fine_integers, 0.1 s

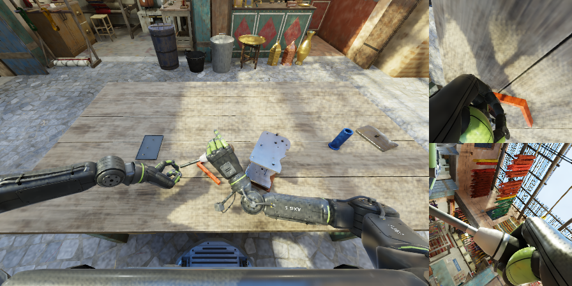R 439 10 167, 95 26 -15, -2 55 83, 0, tips 15 43 122, 21 49 125, 4 44 121, -12 47 122, -27 89 109. L 398 134 81, 78 -56 -28, 55 42 72, 0, tips 18 -39 106, 19 -51 108, 6 -45 63, -10 -43 56, -22 -41 51. Base. Head 0 50. Camera 99 1 577, 64 0 -77, 0 -100 0
43879,1006,16657,6536,16971,9237,0,1496,4307,12198,2107,4927,12519,412,4422,12108,-1197,4717,12185,-2745,8911,10924,39849,13357,8134,12432,13732,1551,0,1768,-3887,10609,1915,-5143,10764,647,-4509,6303,-1008,-4281,5613,-2218,-4144,5125,0,0,0,8,8719

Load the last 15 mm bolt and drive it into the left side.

43865,985,16702,6562,17012,9228,0,1995,6407,11298,1809,2229,10916,429,4336,12060,-1203,4735,12194,-2720,8923,10948,39562,12995,8171,12464,14005,1892,0,1779,-4313,10397,1992,-4702,10511,645,-4513,6355,-1020,-4300,5590,-2142,-4136,5139,-2,7,2,12,8719
